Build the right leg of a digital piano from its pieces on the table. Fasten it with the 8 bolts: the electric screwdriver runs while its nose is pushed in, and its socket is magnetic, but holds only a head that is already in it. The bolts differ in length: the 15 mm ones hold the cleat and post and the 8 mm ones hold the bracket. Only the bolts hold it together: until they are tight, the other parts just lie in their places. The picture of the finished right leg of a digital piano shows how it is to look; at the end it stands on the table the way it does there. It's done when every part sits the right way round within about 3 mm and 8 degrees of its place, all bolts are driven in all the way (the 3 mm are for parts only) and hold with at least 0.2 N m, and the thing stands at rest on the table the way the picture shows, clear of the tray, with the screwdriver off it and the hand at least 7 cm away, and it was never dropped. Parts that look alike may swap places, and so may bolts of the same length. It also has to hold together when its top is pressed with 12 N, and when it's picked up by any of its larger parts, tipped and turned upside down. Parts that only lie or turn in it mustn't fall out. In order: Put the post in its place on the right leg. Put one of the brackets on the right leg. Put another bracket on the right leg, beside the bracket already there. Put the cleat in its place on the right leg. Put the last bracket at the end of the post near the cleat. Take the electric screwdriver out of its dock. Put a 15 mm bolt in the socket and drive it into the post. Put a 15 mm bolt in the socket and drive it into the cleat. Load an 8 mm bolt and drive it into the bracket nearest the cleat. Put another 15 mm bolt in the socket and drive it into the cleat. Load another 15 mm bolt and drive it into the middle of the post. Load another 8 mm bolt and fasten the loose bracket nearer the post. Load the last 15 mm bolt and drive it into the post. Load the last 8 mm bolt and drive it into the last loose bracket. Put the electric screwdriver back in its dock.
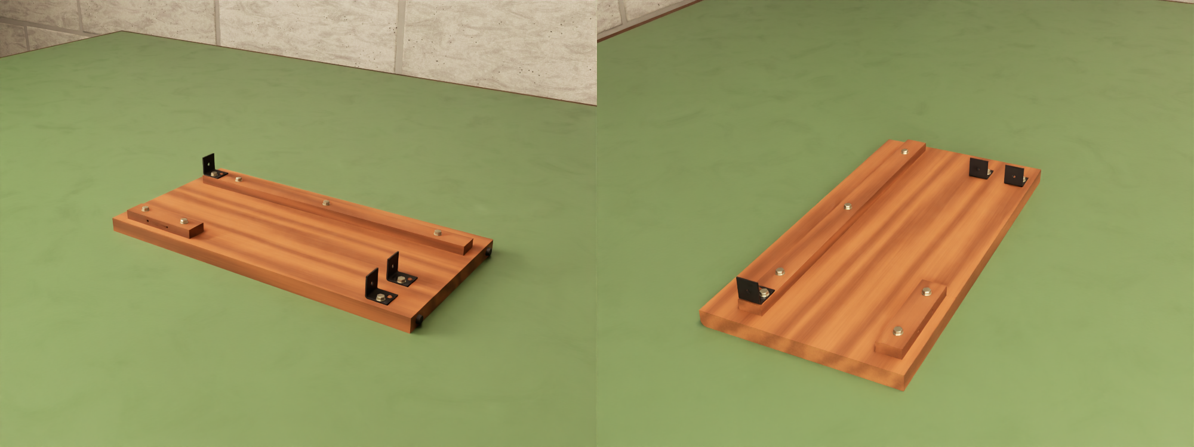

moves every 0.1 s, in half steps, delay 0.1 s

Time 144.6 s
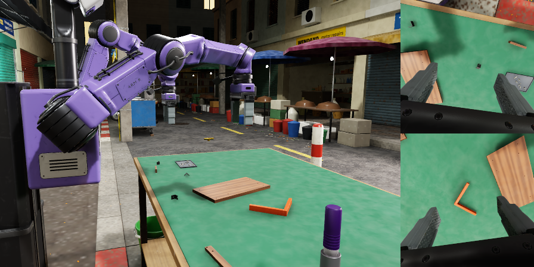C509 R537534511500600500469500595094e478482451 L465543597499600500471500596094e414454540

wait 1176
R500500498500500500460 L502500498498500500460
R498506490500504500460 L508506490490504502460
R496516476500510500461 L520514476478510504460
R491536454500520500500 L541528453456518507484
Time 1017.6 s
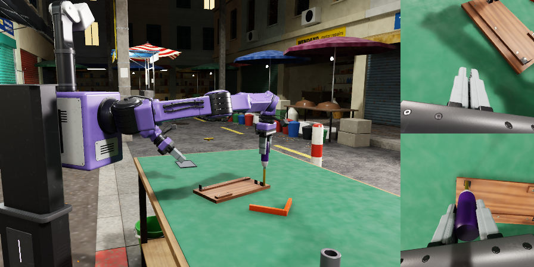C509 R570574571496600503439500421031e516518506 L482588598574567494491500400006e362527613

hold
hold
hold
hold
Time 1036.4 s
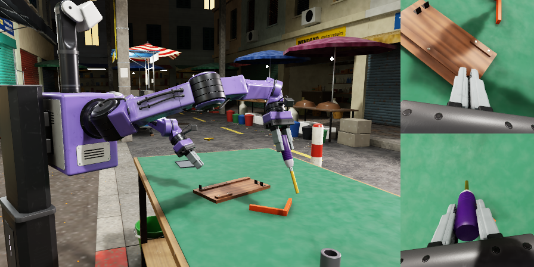C509 R573556497516593467410500456031e504506456 L498584563561573470459497409006e394519619

R490476366516516502500 L395468582502488530500e417454545
R490480366516516502500 L393470584502488530500
R490480368516516504500 L389470584502488530500
R490482366516516502500 L389468584504486528500e406464529
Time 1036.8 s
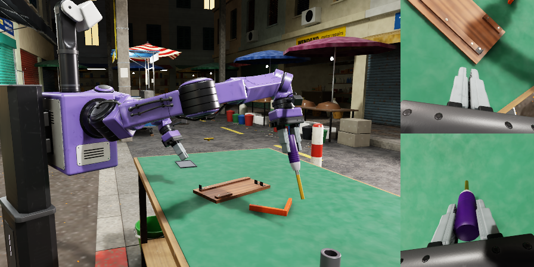C509 R572553478514596474407503463031e500510442 L483579575552581474466492406006e384513625

R490478364516518504500 L389464584504486528500
R490478364516518504500 L391462584504486528500
R492476368514518504500 L389462584504486530500
R492478370514516504500 L387462584506486530500
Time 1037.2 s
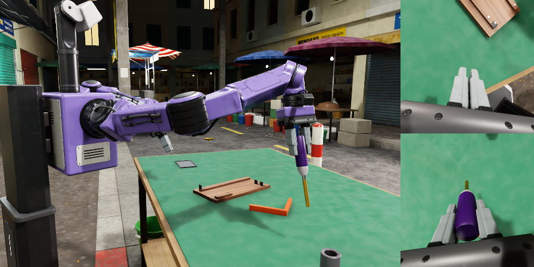C509 R571549456509598483404504473031e495518429 L465574588541589480475490404006e368507629

R492476368514516504500 L387458584506486530500e408478501
R490474364514518504500 L387458584506486528500
R490474364514518504500 L387460584508484528500
R490472364514518504500 L387464586508484528500
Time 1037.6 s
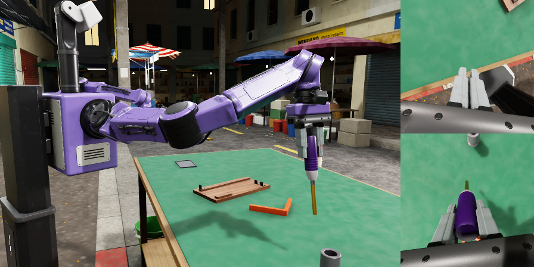C509 R570545431506599492401504484031e491525423 L444566604527595487486490401006e348503630

R490472364514518506500 L387466590508484528500
R490472368514516506500 L389466592508484526500
R488476372512516506500 L391464590508484526500e430508489
R488490390510514504500 L395464586510486526500
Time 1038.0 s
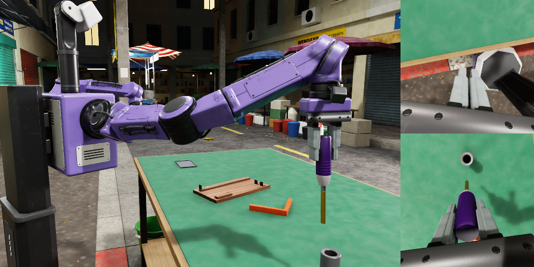C509 R569542409501600501400501494031e492519425 L426561618515599493496494400006e334503628

R489512412508512504500 L401466577510486524500
R493540440 L417470565508488520500
R498560468500504500500 L439476547506490516500
R500576486 L462484531504494512500
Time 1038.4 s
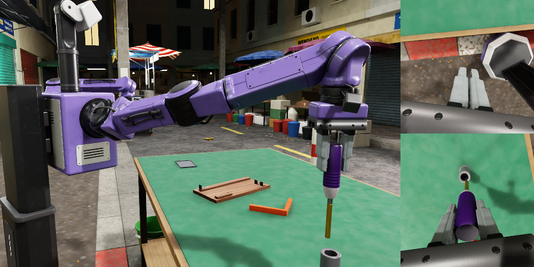C509 R567545398500600505400500499031e494512430 L413556628505600498503498400006e327504626

R502586496
R502590498
R502588502
R502584502 L498500502
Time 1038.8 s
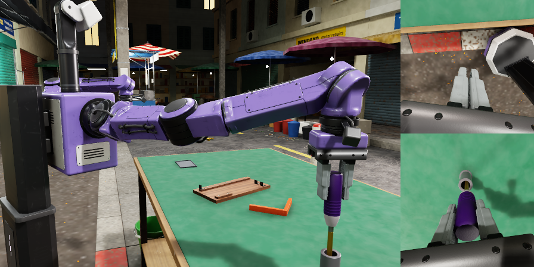C509 R568562397500600504400500499031e491524423 L410554631501600500505500400006e325504625

R502578502
R502566500
R502548500
R500528500
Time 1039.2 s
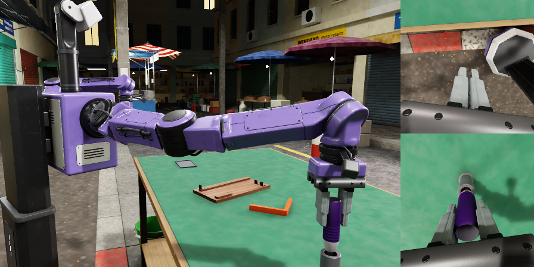C509 R568574397500600504400500500031e489529422 L410554631501600500505500400006e325504625

R500512500
hold
hold
hold
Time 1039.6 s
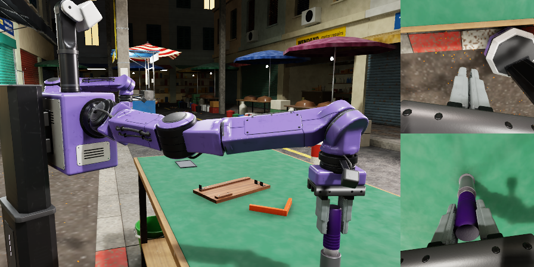C509 R569576397500600504400500500031e489530422 L410554631501600500505500400006e325504625

hold
hold
R498498500500500500521
hold
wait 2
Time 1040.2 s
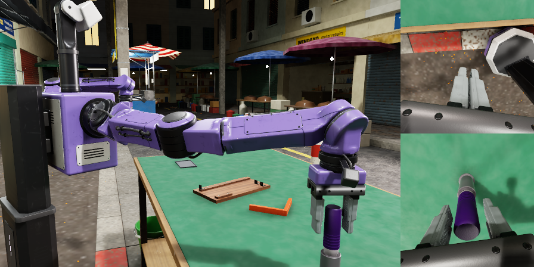C509 R568575397500600504400500499052e489530422 L410554631501600500505500400006e326504625

R500498500
R500488500
R498472500
R496450500
R496430500
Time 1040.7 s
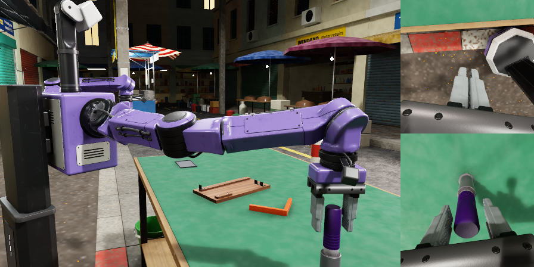C509 R568573397500600504400500500052e489529422 L410554631501600500505500400006e326504625

R496410500
R498402500
R498402498
R500416498
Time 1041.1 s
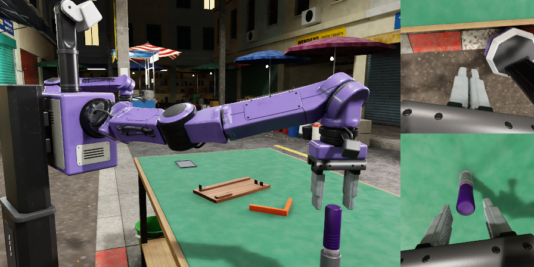C509 R568559397500600505400500499052e492521425 L410554631501600500505500400006e326504625

R498438500
R500460502
hold
hold
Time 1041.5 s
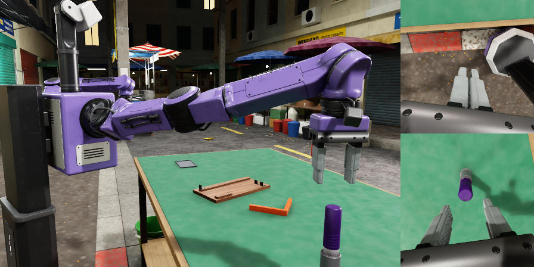C509 R568549397500600504400500499052e494514429 L410554631501600500505500400006e326504625

R500498500
hold
hold
hold
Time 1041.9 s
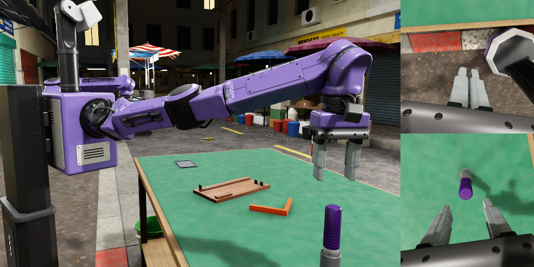C509 R568548397500600504400500499052e494514429 L410554631501600500505500400006e326504625

hold
hold
hold
hold
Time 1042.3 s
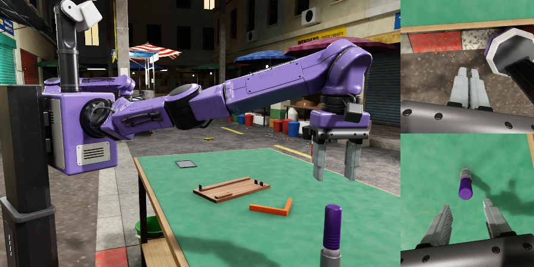C509 R568548397500600504400500499052e494514429 L410554631501600500505500400006e326504625

hold
hold
hold
hold
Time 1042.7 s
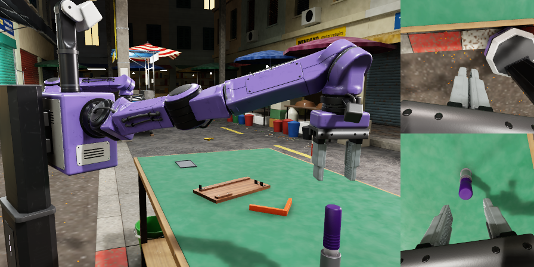C509 R568548397500600504400500499052e494514429 L410554631501600500505500400006e326504625

done
